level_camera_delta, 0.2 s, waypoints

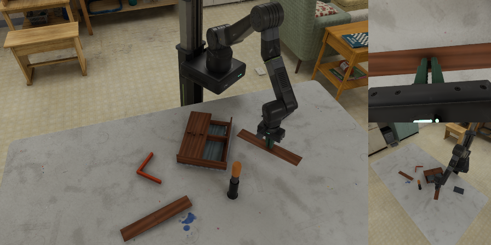R 359 1060 887, 11 99 3, -75 7 66, 7. Base. Camera 1172, -2 71 70, 100 3 0

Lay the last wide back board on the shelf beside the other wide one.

R453492519502521498493 B500500500
